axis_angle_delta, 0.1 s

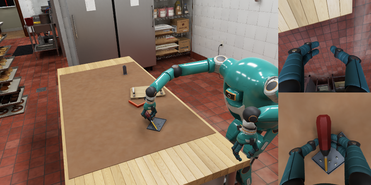R 650 -251 807, 2 -28 -96, -100 -10 0, 24, tips 0 -21 145, 12 21 146, -12 20 146. L 411 399 893, 0 0 -100, -96 27 0, 29, tips 0 24 145, 12 -22 146, -12 -23 146. Base. Camera 1093 1001 1669, -26 -85 -45, -94 33 -7

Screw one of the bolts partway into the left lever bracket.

right position: 1.0 0.3 0.1; rotation: 0.01 -0.01 1.00 5.5; gripper: 1.0; thumb: 0.0 2.2 -1.0; index: 0.0 -1.6 -0.5; middle: 0.0 -1.9 -0.7
left position: 0.0 0.0 0.0; rotation: -0.85 0.49 0.19 0.2; thumb: 0.0 0.0 0.0; index: 0.0 -0.1 0.0; middle: 0.0 0.0 0.0
base: 0.0 0.0 0.0
